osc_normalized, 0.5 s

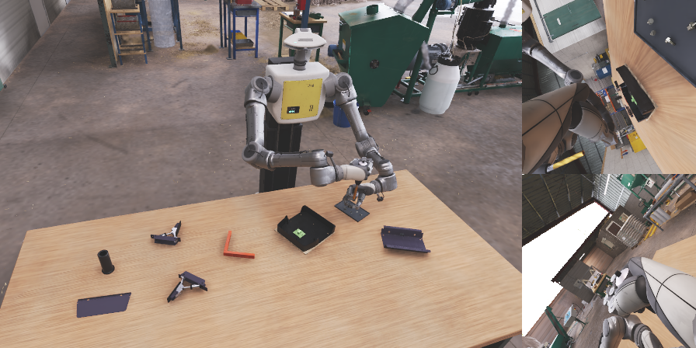R 684 73 1132, -56 83 4, 83 56 2, 0, tips 22 61 117, 21 38 77, 6 37 76, -9 33 70. L 690 34 887, 66 -72 -23, 73 68 -3, 0, tips 19 -44 122, 20 -56 123, 7 -48 68, -11 -47 60. Base. Camera 1674 -729 1892, -77 26 -58, 29 95 4

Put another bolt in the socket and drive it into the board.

[0.003, 0.006, 0.001, 0.000, 0.000, 0.000, 1.00, 0.000, 0.000, 0.000, 0.000, 0.000, 0.000, 0.000, 0.000, 0.000, -0.006, -0.001, 0.005, 0.003, 0.001, -0.004, 0.000, 0.000, 0.000, 1.00, 0.000, 0.000, 0.000, 0.000, 0.000, 0.000, 0.000, 0.000, 0.000, 0.000, 0.000, 0.000, 0.000, 0.000, 0.000]
